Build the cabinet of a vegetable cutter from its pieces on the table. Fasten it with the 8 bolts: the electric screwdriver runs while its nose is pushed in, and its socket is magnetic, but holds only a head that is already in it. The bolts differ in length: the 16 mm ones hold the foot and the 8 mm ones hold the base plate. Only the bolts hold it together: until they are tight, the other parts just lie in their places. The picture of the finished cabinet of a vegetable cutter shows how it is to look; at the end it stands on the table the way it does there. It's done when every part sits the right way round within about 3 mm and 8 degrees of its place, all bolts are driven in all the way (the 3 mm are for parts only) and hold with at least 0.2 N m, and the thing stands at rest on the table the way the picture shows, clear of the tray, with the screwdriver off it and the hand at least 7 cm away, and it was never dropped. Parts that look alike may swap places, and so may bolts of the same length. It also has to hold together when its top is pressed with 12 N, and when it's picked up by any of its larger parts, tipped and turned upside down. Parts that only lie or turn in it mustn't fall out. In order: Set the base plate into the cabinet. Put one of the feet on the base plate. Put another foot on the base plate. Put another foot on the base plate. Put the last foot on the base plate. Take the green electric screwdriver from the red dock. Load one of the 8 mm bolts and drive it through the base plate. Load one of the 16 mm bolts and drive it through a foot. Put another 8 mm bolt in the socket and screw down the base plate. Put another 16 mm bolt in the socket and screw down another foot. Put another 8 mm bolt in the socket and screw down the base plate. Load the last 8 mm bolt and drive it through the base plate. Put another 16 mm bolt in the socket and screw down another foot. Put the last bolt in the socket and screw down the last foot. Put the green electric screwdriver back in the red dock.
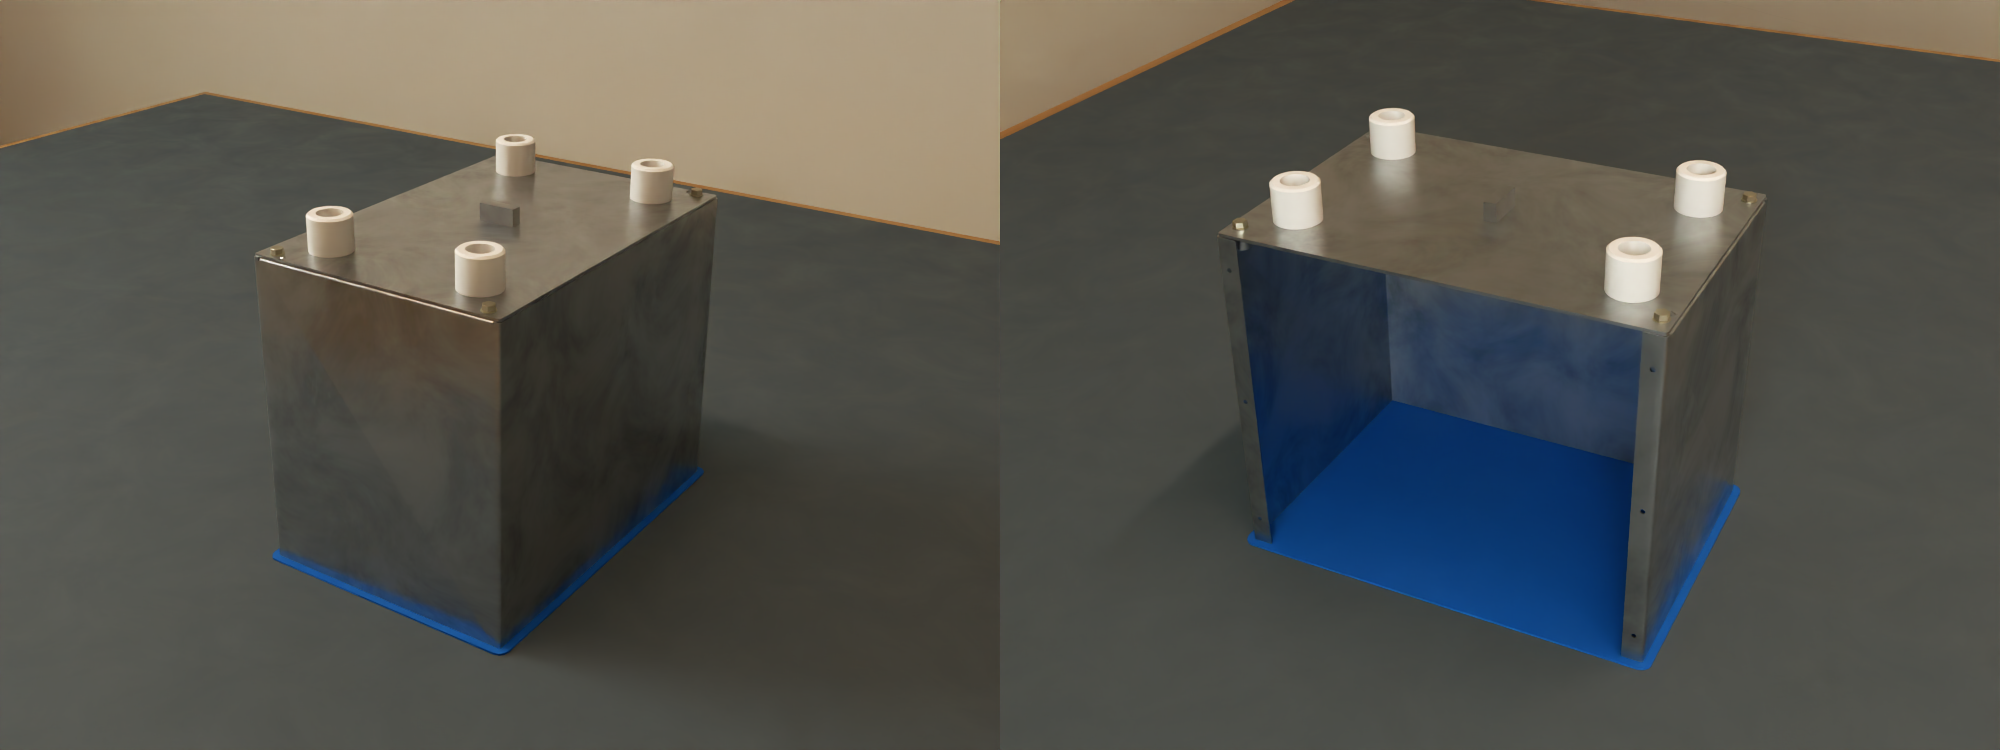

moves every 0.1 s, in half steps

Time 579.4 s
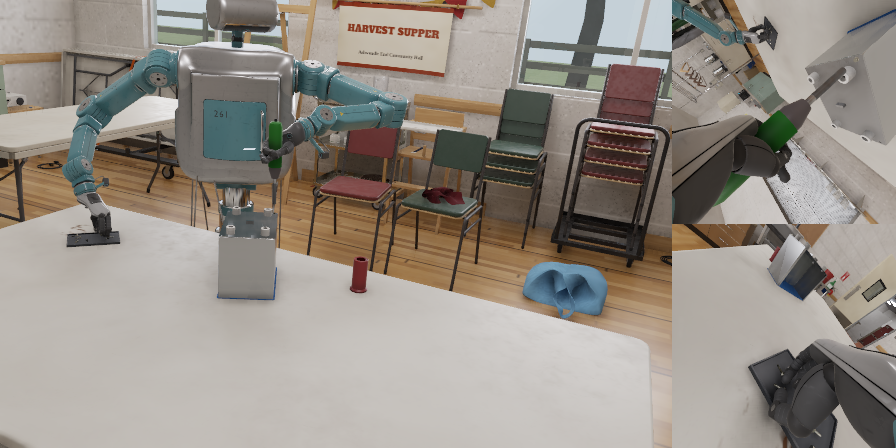C519 R333675686505600495568493427003t518534606i518560607m507544574e304594766 L467590631492519402597481488000t518438617i522433624m505462620e548568721

hold
R498500500t499499501
hold
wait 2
Rt500505500i500496500
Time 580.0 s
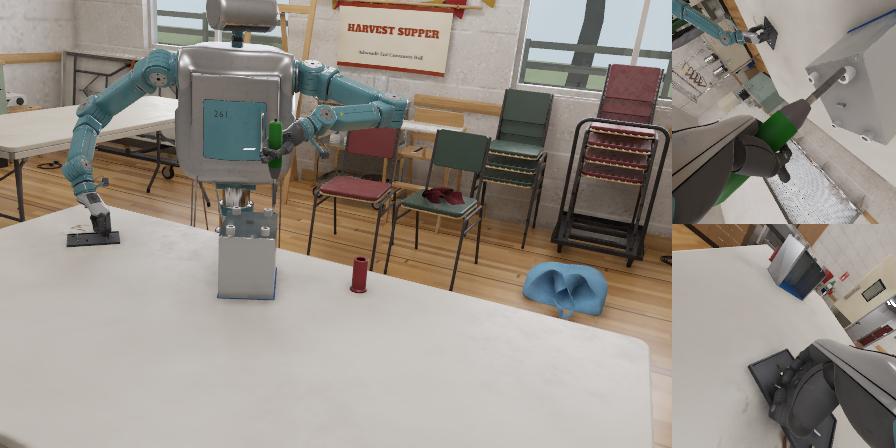C519 R333674686505600495568493427003t517534606i518560607m507544574e304594766 L467590631492519402597481488000t518438617i522433624m505462620e548568721

hold
Ri500495500
Ri500495500
Rt500496500i500499500
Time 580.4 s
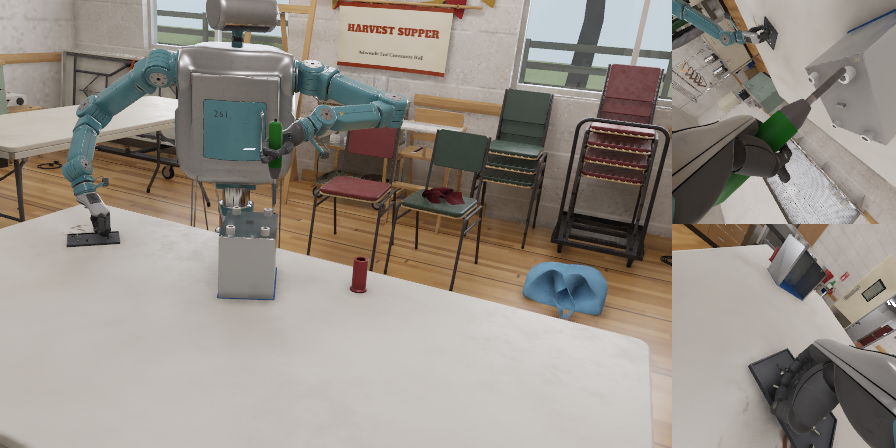C519 R333675686505600495568493427000t517538607i519555608m507544574e304594766 L467590631492519402597481488000t518438617i522433624m505462620e548568721

Rt500499499i500499499m500500499
R500502500t501501499i501497499m500500497
Rt501503499
R500502500i500498499m500500497
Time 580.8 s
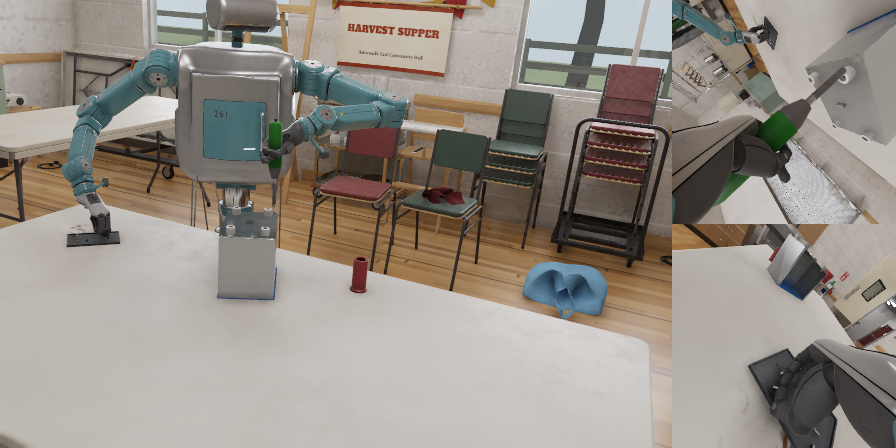C519 R333675686505600495568493427000t517537606i519554608m507544572e304594766 L467590631492519402597481488000t518438617i522433624m505462620e548568721

Rm500500497 Lm500504498
R500504500
Rt500502499
R500502502
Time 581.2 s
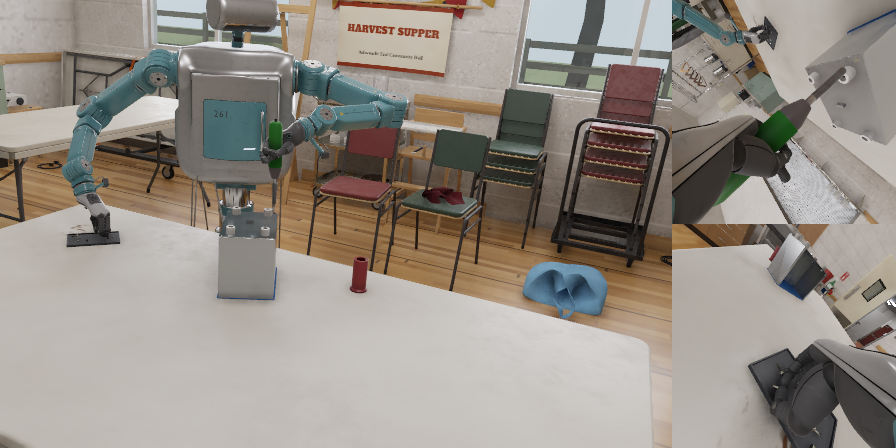C519 R333675686505600495568493427000t518537606i519554608m507544569e304594766 L467590631492519402597481488000t518438617i522433624m505462620e548568721

hold
hold
hold
hold
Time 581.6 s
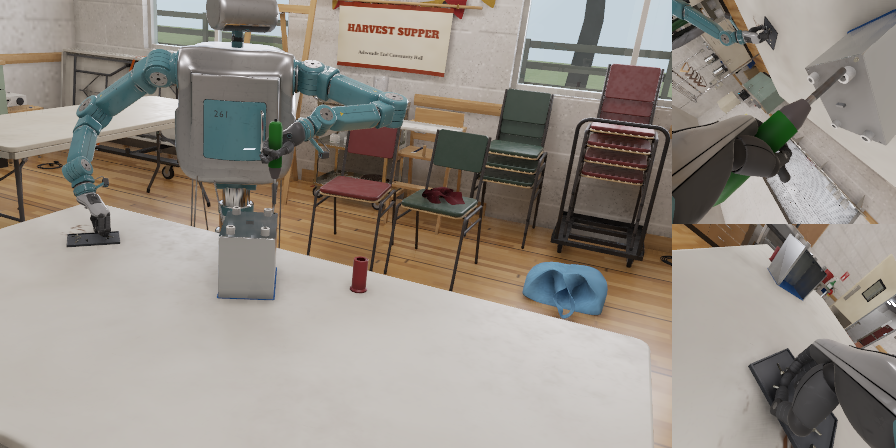C519 R333675686505600495568493427000t517537606i519554608m507544569e304594766 L467590631492519402597481488000t518438617i522433624m505462620e548568721

R500502500
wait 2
R500504500
hold
R500502502
hold
